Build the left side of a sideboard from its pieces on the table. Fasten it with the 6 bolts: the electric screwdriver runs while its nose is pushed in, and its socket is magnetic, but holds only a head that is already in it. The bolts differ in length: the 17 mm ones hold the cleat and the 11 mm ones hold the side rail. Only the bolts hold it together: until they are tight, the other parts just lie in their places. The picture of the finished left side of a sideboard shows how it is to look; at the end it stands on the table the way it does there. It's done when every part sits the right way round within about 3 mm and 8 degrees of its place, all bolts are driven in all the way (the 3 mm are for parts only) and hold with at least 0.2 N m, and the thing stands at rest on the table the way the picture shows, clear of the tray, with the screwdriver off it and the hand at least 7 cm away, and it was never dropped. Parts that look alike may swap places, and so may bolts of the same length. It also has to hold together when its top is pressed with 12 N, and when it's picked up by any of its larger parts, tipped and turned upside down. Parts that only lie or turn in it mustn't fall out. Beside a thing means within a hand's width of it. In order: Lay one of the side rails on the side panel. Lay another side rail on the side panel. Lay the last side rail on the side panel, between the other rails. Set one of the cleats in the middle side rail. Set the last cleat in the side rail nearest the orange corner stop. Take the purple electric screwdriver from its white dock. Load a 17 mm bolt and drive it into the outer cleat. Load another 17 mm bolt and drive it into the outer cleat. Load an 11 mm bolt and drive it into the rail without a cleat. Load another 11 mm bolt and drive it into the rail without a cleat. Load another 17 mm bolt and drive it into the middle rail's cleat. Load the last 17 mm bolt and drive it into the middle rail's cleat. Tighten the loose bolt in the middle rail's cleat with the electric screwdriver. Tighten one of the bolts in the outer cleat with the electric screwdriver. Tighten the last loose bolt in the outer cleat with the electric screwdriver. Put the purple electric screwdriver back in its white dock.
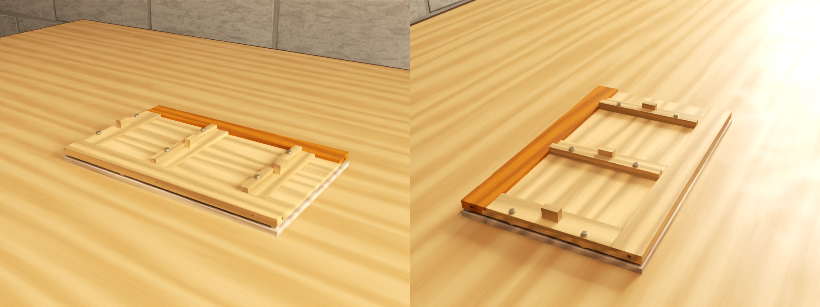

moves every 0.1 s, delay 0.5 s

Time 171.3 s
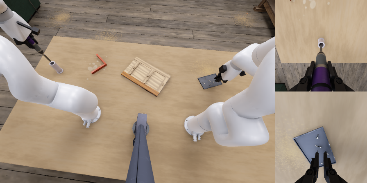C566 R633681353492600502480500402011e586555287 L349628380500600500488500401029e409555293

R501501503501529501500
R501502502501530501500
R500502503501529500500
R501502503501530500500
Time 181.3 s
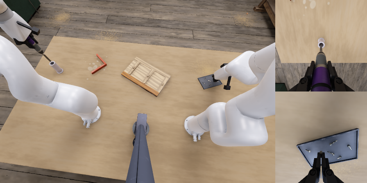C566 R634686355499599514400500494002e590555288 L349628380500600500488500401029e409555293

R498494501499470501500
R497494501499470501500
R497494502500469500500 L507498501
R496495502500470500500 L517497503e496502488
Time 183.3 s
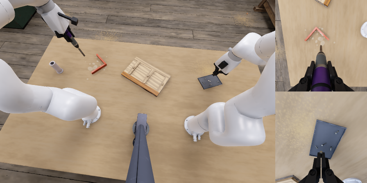C566 R627675360489599492561500421002e589555288 L407624389516599498488500401029e408556284

R496496504507470498500 L553496498499500491500
R495496504507471499500 L551494497499500491500
R495496504507470500500 L553494497499500491500
R496497504506470500500 L555495497500500492500
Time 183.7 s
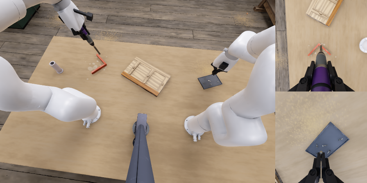C566 R625673362498600496591500458002e579555288 L432622390529596496488500401029e408556286

R495497505506470501500 L555496497500500491500
R495497504506471502500e504499494 L553496497499500491500
R495497503506470502500 L552495497499500491500
R494497503506470503500 L552495497499500492500
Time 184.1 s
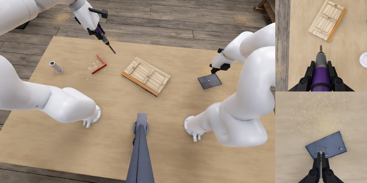C566 R623672363500600504600500494002e574555285 L451620389539592495488499401029e409555288

R494496504506470504500 L551495498500500491500
R495496505505470505500 L553496498500500491500
R494496504504470505500 L554495498500499491500
R494496504504470505500 L552494498499499492500
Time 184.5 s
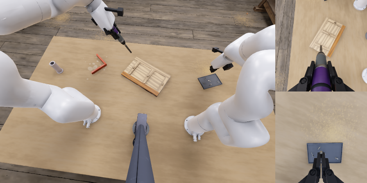C566 R621670365495599512593500537002e574555283 L474619388549587493488499401029e411555291

R494496504504470506500 L553494498499500491500
R495497503503471506500 L554494498500500491500
R495496503502475506500 L552495499500500493500
R495496503502478507500 L553496498500500495500
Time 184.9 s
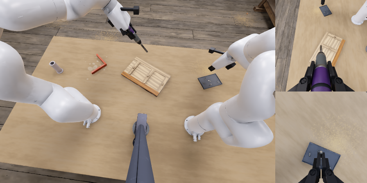C566 R618668367482597515565500576002e578554283 L498617386560580492488500401029e415554295

R492494505502483510500 L553496496
R489493507502488514500 L551495495
R484488511503494520500 L551495496
R479484514503498526500e531507512 L553499497
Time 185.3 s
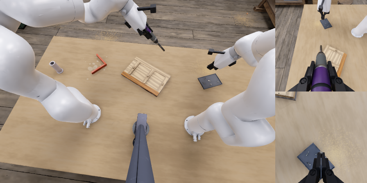C566 R616667368470595511534500594002e585554286 L517615385568573491488500401029e422554302

R476481516503500529500 L549503497
R475481516503500530500 L543504498
R480483512503501524500 L531506499
R484486508502500515500 L520508499
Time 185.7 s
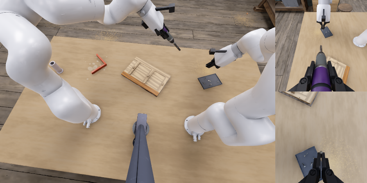C566 R612664371454589506512500599002e594556289 L539614384570571491487500401029e432556308

R488490504 L510508501
R492493502500500502500 L507506501
R496495501 L505503499
L501501500
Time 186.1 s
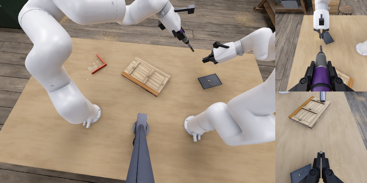C566 R602656377422562510512500599002e607559293 L560616382569571491487499401029e442559314

L499499501500499499500
hold
hold
hold
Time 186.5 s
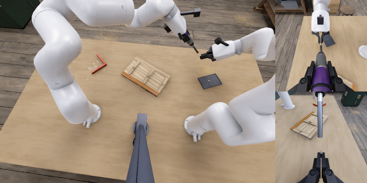C566 R599653378419558510512499599002e607559293 L563619382570571491487500401029e445561315

hold
hold
hold
hold
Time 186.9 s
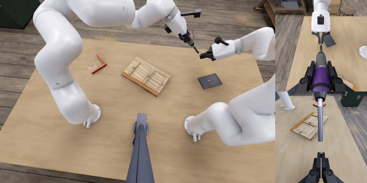C566 R599652378419557510512500599002e606559293 L563619382570571492488500401029e445560315

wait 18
L502501500
L504505500
L507508499
L507508499
L507505500
L504504501
L504503500
L503502500
L503503499
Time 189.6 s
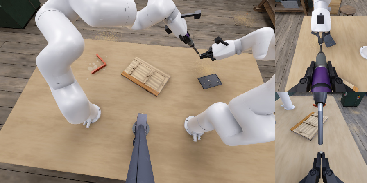C566 R599652378419558510512500599002e606559293 L565622382570571491488500401029e447561316

L502503498
L502503498
R499499500
L502501498
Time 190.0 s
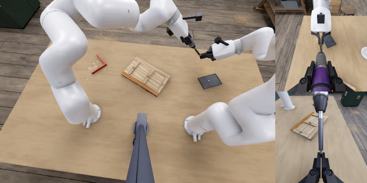C566 R599652378419558510512500599002e606559293 L567623382570571492488500401029e448562317

hold
R499498500500500498500 L503500498
R499498500499500493500
R500497500499500488500 L502500499
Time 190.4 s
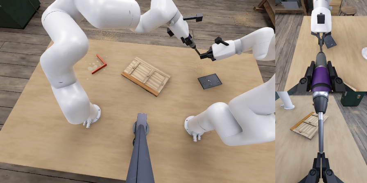C566 R599653378419558510512500599002e607559293 L567624382571570492489500401029e448562317

R499497500498499486500
R499497500498499486500
R499497500498500486500 L501500499
R500497500499500486500
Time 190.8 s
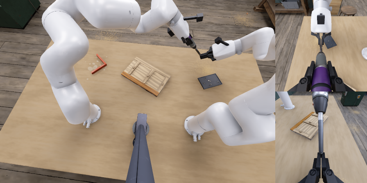C566 R599652378420560510512500599002e604558292 L568623381571570492489500401029e448562317

R500497501499500487500
R500497501499500489500
R500498500499500494500
hold
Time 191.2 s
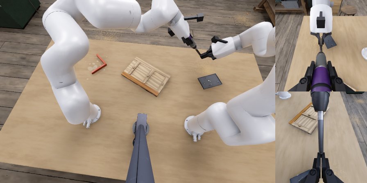C566 R599652378435576508512500599002e595556289 L568624381570571492489500401029e449563317

R500500500
hold
hold
hold
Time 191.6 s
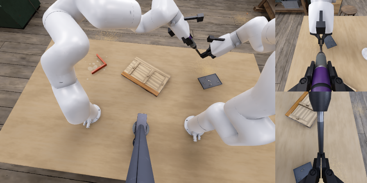C566 R599651378447585507512500599002e587555287 L568624381570571492489500401029e449563317

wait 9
L502501499e504501498
L502502500
L503503499
L502503499
L502503498
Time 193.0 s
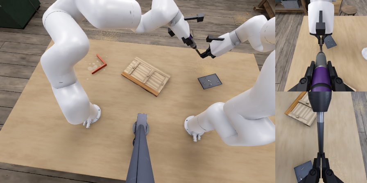C566 R599651378447585506512500599002e587555287 L568624381570571492489500401029e449563317

L502503498
L503504498
hold
L503504498
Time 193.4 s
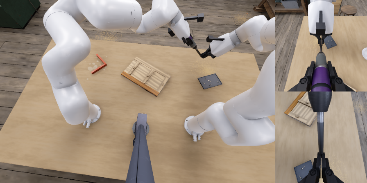C566 R600651378448585507512500599002e587555287 L569624381570571492488500401029e450563316

hold
L503504498
L503504498
hold
L503503498
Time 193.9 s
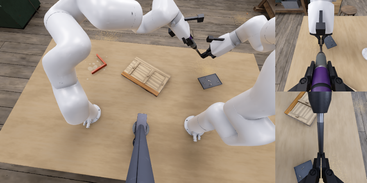C566 R600651378448585507512500599002e588555287 L569624381570571492489500401029e450563316

L501501499
L499500500
L498499501
L499498501
L499498501
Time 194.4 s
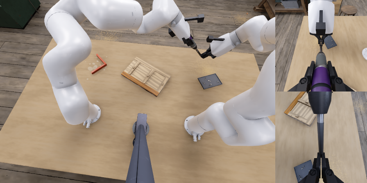C566 R600651378448585507512500599003e587555287 L569624381570571492489500401029e450563316

hold
hold
hold
hold
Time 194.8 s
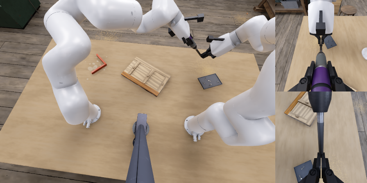C566 R600651378448585507512500599002e587555287 L569624382570571492488500401029e450563316

hold
hold
hold
hold
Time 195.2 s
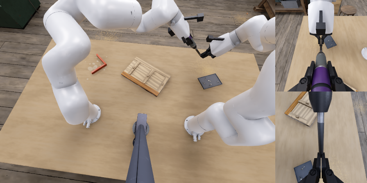C566 R599651378447585506512500599002e587555287 L568624382570571491488500401029e450563316

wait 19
R499501500500500500514
R499501500500500500505
hold
hold
hold
hold
R501499500
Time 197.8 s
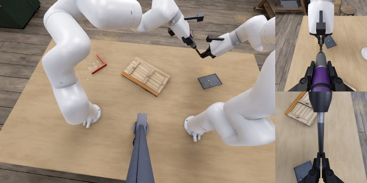C566 R599651378447585506512500599014e587555287 L568624382570571492488500401029e450563317

R504493500 L495495501
R508486499 L488489501
R496484502500499501500 L474485502500500500500
R474490506500497502500 L459489499500500502500
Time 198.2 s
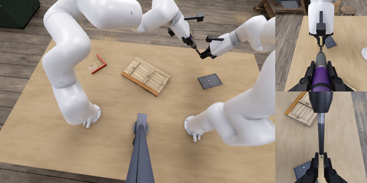C566 R599651378447585506512500599011e587555287 L568624382570571492488500401029e450563316

R454500509500494504500 L451497498501500506500
R449509509500492506495 L449503497502501512500
R449515508500491507500 L450509495502501517500
R448516509500491507500 L449512494502500519500
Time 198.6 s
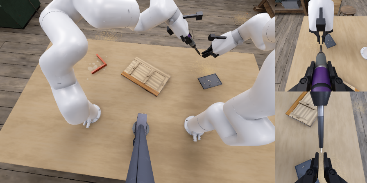C566 R600647378447584507512500599011e586555287 L563620382570571492488500401029e446561315

R449516510500491507500e518505518 L450512494502500519500
R447516511500491507500 L450512495502500519500
R447517511500491507500 L450512496501500519500
R448517509500491507500 L449511495502500519500
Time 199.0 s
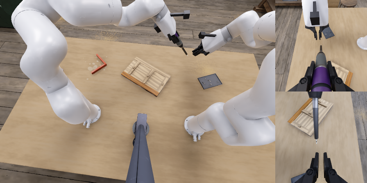C566 R578650382440580499499500600002e588555289 L541621380557582494488501401029e435556308

R449516509500491507500e520516532 L450510494502500520500
R447515510499491507500 L451509494502500519500
R448516510499492507500e512523538 L451511495502500518500
R449516509499492507500 L450513495502500516500
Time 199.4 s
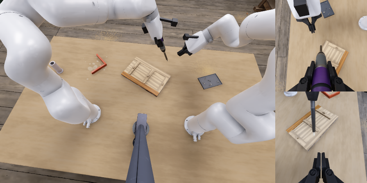C566 R559656386433574491488501599002e597558298 L523626378536593496488500401029e428555304

R450516508499491507500e502528538 L455514494501500512500
R452519508498492506500 L462514495500500506500
R454518506498493505500 L472514497
R459518502499495504500e490525527 L482514498
